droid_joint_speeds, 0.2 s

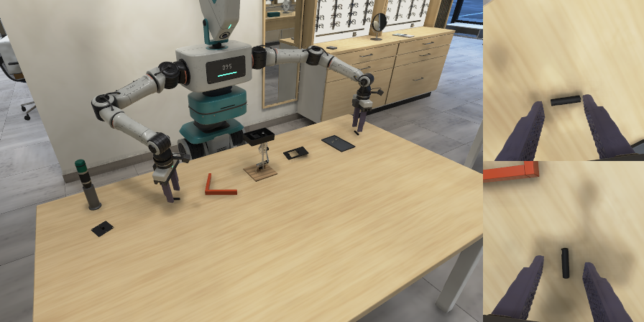R joints 55 75 -69 99 -91 84 -21, 370 -410 35, -16 11 -98, 66 -72 -19, 53. L joints 84 74 -106 56 -79 72 45, 417 645 39, 0 0 -100, 90 -44 0, 53. Torso joints 340. Base. Camera 1342 -708 784, -71 46 -53, 56 83 -3

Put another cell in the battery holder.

[0.00, -0.15, 0.05, -0.35, 0.18, 0.19, -1.99, 0.58, 0.00, -0.01, 0.00, -0.01, 0.00, 0.00, 0.00, 0.59, 0.000, 0.000, 0.000, 0.00]
